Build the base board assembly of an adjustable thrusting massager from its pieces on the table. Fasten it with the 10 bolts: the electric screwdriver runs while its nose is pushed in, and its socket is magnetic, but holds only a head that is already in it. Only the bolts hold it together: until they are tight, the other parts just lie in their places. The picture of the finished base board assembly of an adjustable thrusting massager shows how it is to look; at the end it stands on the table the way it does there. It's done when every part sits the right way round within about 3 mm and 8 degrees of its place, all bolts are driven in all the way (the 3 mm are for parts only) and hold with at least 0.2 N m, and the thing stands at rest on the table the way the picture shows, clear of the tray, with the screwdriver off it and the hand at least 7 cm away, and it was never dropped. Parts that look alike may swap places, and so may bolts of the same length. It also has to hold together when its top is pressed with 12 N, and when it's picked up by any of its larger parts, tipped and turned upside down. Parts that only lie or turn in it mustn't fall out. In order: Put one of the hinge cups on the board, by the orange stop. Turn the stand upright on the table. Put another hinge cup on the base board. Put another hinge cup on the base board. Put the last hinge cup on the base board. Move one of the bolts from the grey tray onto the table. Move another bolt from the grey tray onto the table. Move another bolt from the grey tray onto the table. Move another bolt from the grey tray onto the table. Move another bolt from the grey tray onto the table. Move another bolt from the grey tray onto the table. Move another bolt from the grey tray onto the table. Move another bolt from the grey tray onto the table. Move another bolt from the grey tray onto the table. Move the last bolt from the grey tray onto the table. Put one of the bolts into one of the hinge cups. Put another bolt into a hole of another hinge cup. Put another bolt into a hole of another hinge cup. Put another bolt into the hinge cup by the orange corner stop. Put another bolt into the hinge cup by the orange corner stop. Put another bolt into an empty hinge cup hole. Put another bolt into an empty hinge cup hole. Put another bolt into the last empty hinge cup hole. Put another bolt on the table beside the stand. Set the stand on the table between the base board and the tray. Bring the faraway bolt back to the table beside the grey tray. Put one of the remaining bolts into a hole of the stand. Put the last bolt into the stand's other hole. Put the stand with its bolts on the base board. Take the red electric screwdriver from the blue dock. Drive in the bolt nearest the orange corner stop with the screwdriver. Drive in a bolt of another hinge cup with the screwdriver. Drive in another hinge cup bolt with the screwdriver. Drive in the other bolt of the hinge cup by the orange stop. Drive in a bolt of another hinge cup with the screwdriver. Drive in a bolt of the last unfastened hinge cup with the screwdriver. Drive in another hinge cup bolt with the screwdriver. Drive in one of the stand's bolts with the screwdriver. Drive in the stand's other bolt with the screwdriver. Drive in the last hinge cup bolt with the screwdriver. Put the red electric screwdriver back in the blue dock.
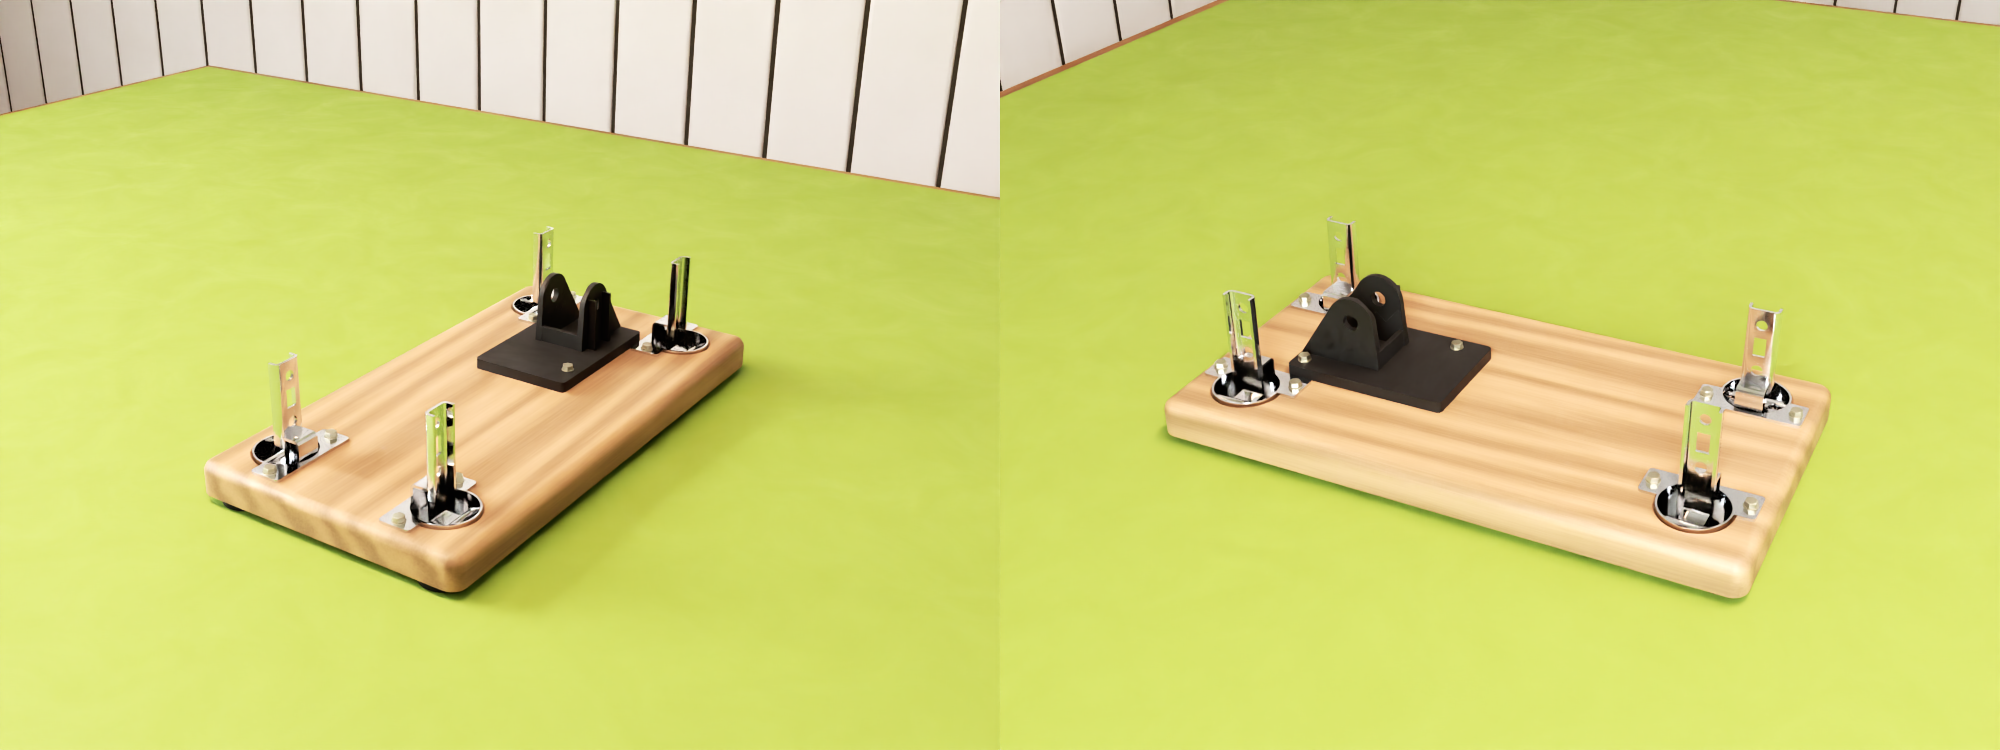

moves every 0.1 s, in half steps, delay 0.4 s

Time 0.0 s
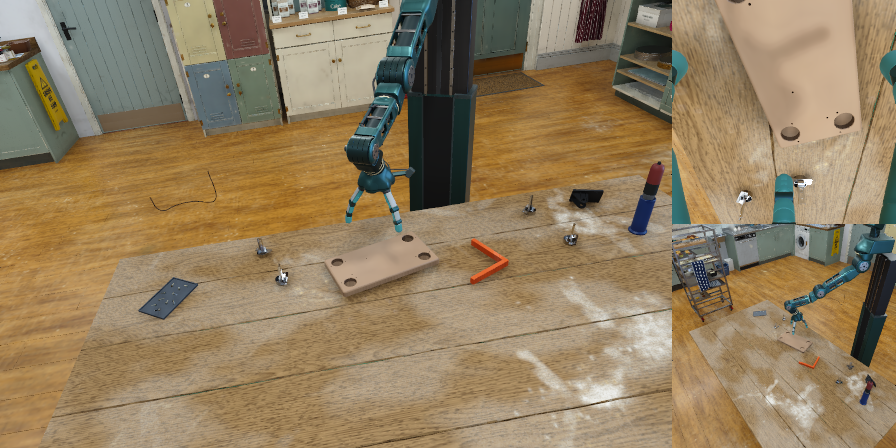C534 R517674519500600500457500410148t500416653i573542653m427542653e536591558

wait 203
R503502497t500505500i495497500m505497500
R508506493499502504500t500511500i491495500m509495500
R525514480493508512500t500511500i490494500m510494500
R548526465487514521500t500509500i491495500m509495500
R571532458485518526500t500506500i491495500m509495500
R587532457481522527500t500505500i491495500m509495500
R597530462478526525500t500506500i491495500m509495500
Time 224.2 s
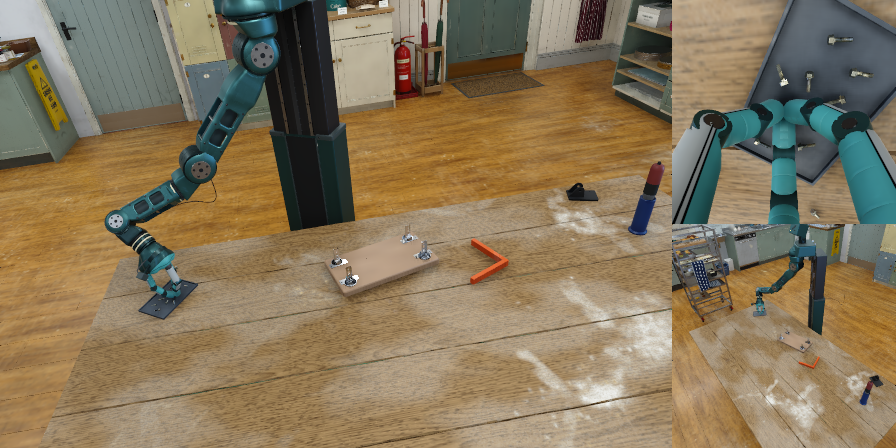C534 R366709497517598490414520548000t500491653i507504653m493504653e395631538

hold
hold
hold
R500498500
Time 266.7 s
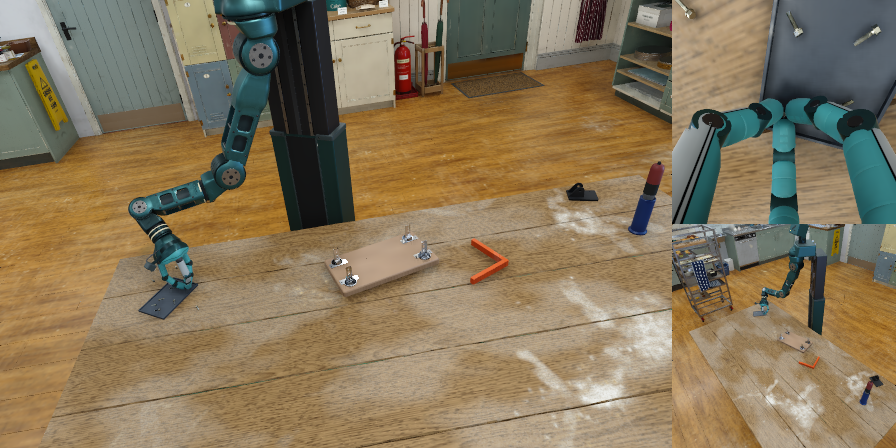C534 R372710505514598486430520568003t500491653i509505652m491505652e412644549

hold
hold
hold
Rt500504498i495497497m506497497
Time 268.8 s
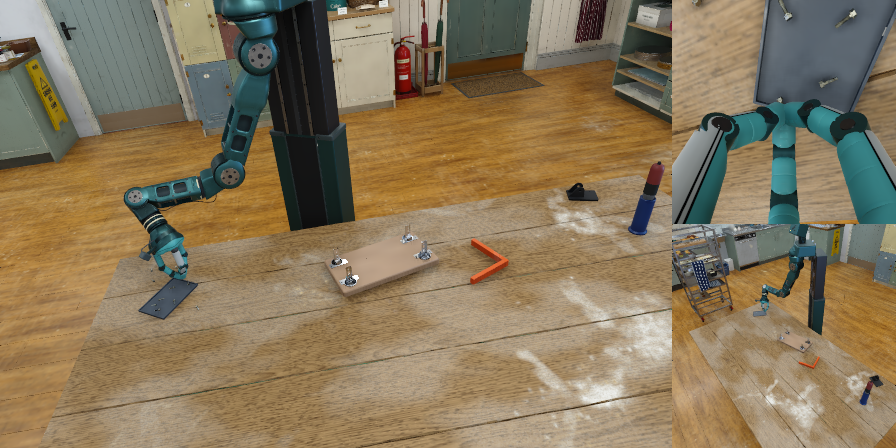C534 R370703508515598486430520568000t500496652i505503651m495503651e411644550

R503496497
R508494485501494502500
R521494465502484506500
R529494445503474510500
R535498435503470511500
R535500429503468511500
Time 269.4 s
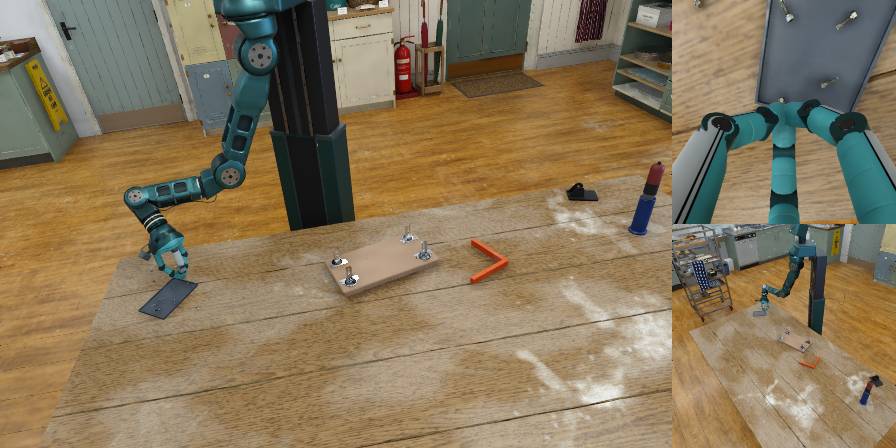C534 R371702507514598486429520568000t500496652i505503651m495503651e411644550

R532504427505466511500
R531508430505468511500
R532510434505470509500
R532512440504472507500
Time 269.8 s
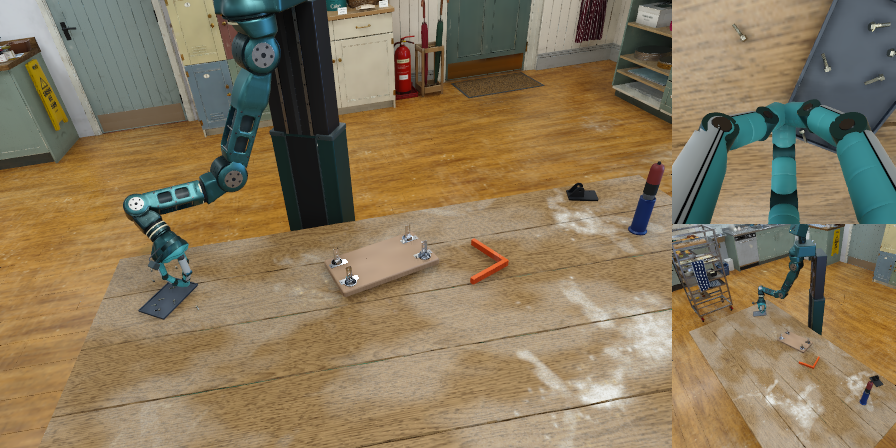C534 R377702495509599491416513553000t500496652i504503651m495503651e413644545

R529512445504476507500
R524514455504480507500
R516516470503486503500
R508516485501492502500
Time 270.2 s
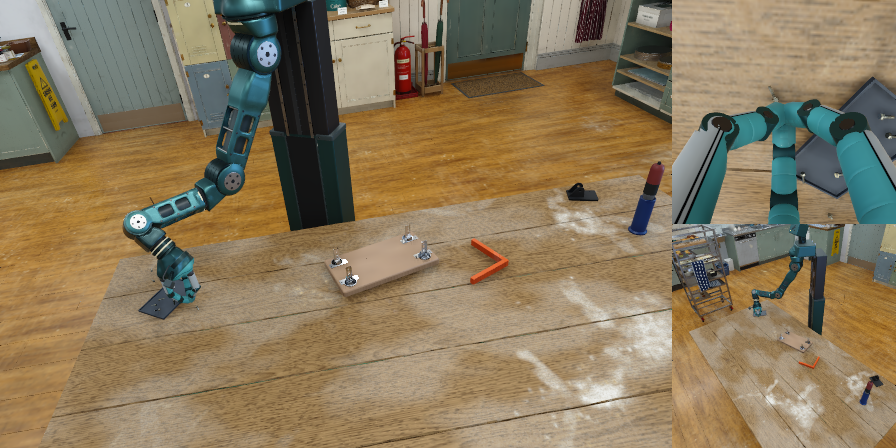C534 R384704480503600497405504532000t500496652i504503651m495503651e413640534

R503516495
R500516500
R501510502
R501506502
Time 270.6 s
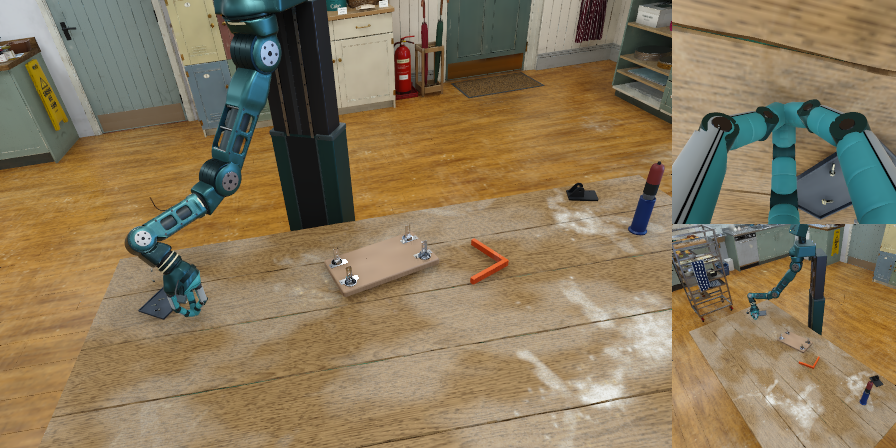C534 R388707472500600500402500519000t500496652i504503651m495503651e413636525

hold
Rt500511493i487492491m513493491
Rt500504496i494496495m506496495
Rt500495500i503502500m497501500
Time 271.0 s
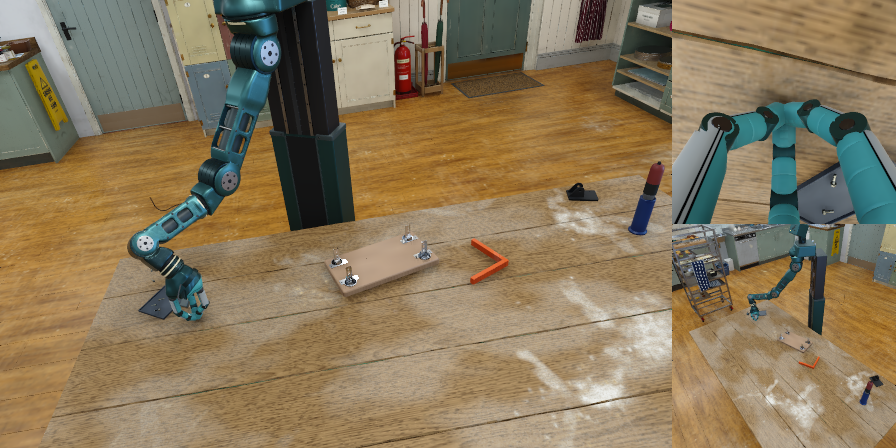C534 R388710472499600500402499518000t500496652i504503651m495503651e413635524

Rt500491501i507504502m493504502
Ri507504502
hold
Rm498501500
hold
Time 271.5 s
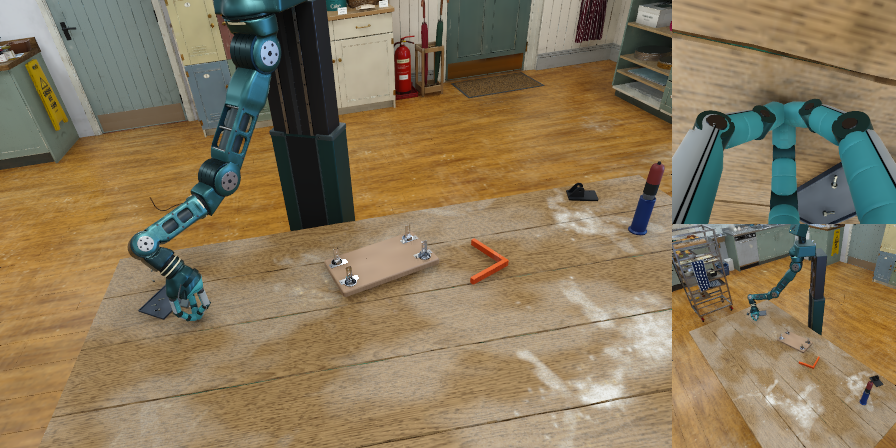C534 R388710472499600499402499518000t500493651i506504651m494504651e413635524

R500498500
R500492500
R496486501
R489476505
R486474508
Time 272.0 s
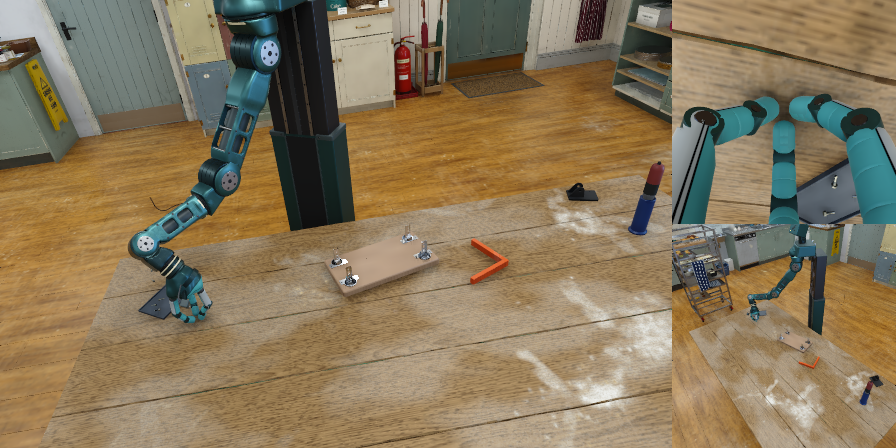C534 R388710472499600499402499518011t500486653i512507653m488507652e413635524

R491484505
hold
hold
hold
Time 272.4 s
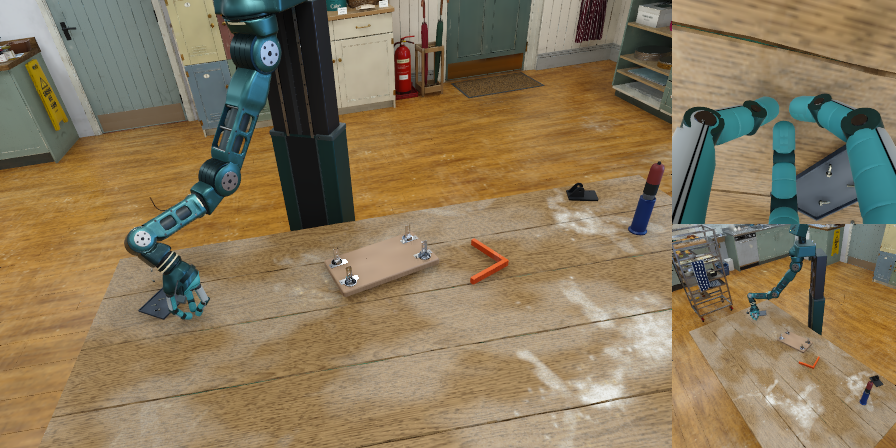C534 R387706473499600499402499518011t500486653i512507653m488507652e413636525

hold
hold
hold
hold
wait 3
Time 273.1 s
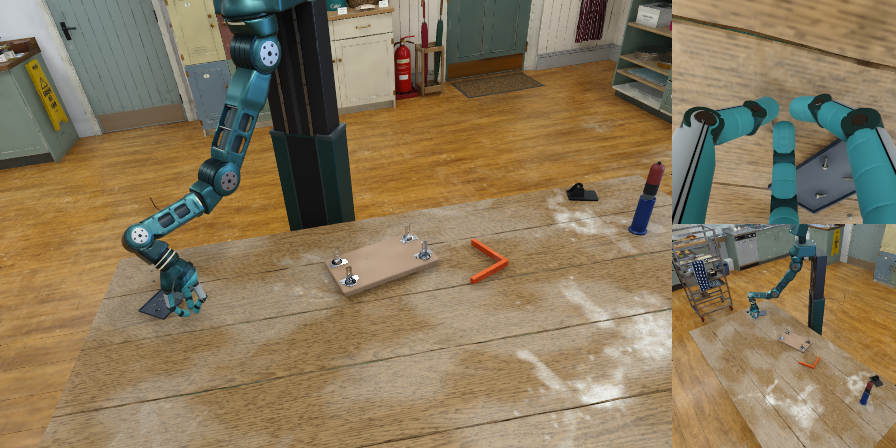C534 R386705473499600499402499518011t500486653i512507653m488507652e412636525

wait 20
R499496502
R498492507499502498500
R490490524497512497500
R480490544496522493500
R470490568493532490500
R462490582492540488500
R462494589494542487500
R461500585494540487500
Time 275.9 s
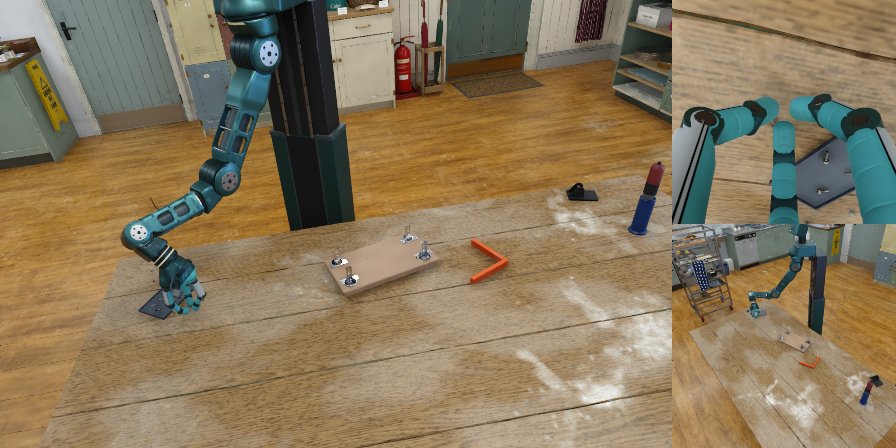C534 R385704475500600499402501522011t500486653i512507653m488507652e413637528

R463506578494538487500
R466510569496534487500
R477512547498524492500
R487516525501512496500
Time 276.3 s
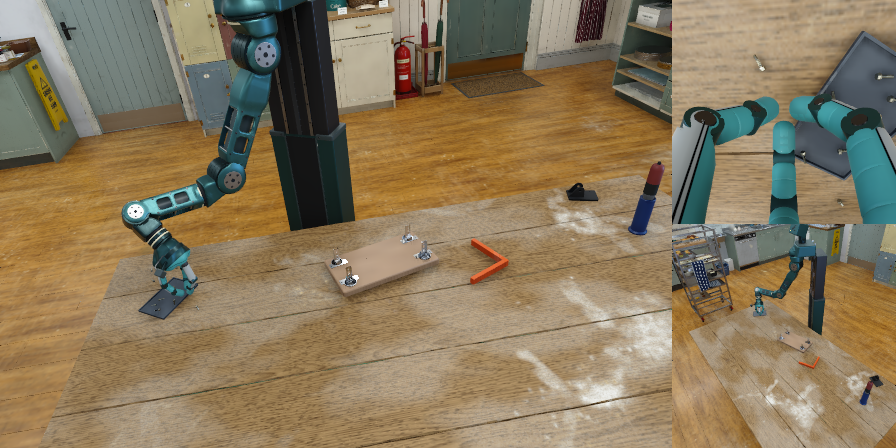C534 R378701492508599492413511548011t500486653i512507653m488507652e413642541

R495514512501504498500
R499508504
hold
hold
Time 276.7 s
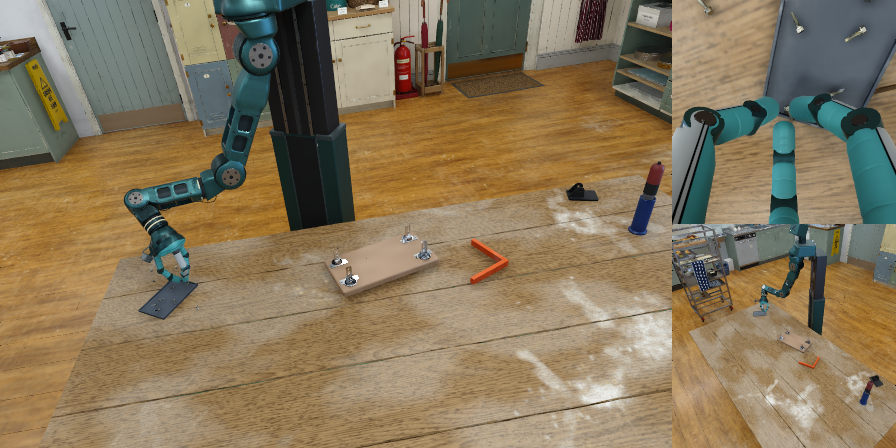C534 R371703506514598485428520567011t500486653i512507653m488507652e412644550

R500500500
hold
hold
hold
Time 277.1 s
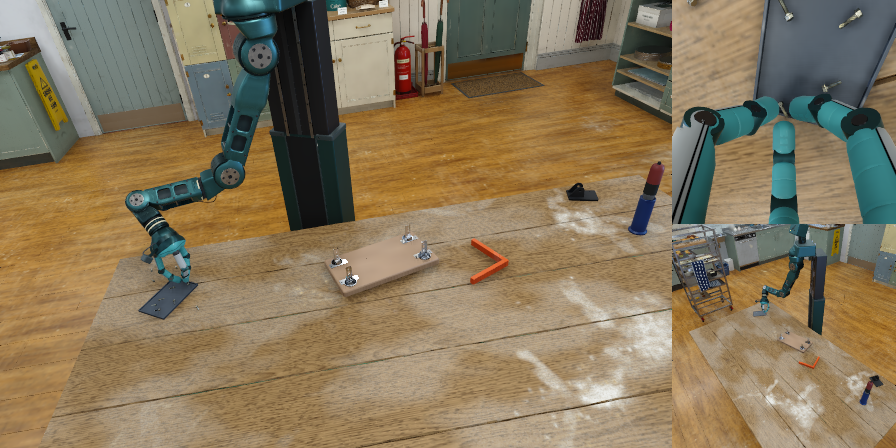C534 R371705508515598485430521568011t500486653i512507653m488507652e411644550

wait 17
R501498502501502502500
R503496503503504503500
R510492505508510506500
R517488509514516510500
R521484514517520514500
R522482516517522516500
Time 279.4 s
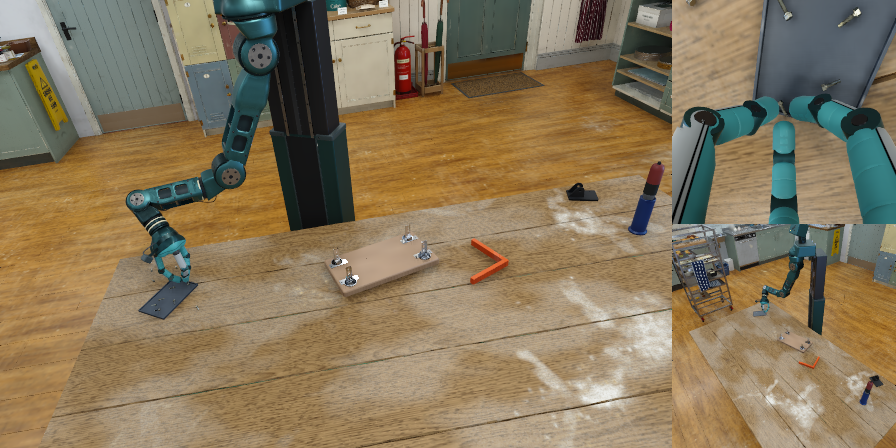C534 R371705508514598486430520569011t500486653i512507653m488507652e412644551

R518486511514516512500
R510492505508510506500
R505496503
hold
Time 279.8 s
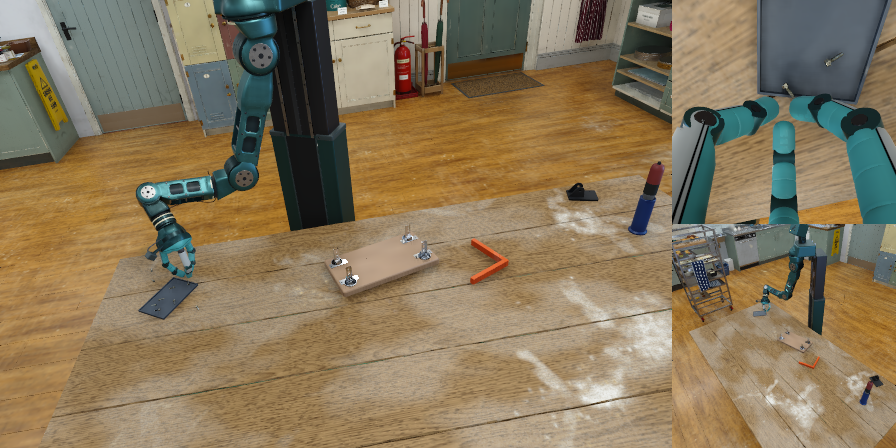C534 R374702511504600495438507578011t500486653i512507653m488507652e420648552

R500500500
hold
hold
hold
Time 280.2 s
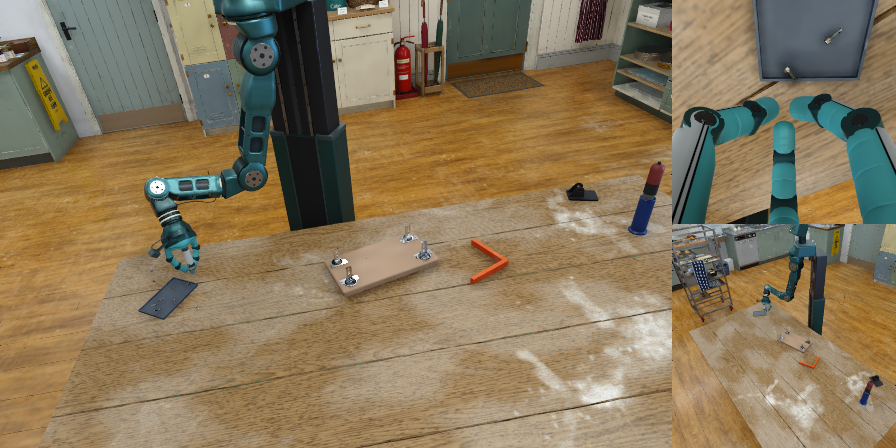C534 R376700512500600500443500582011t500486653i512507653m488507652e426649554

hold
hold
hold
hold
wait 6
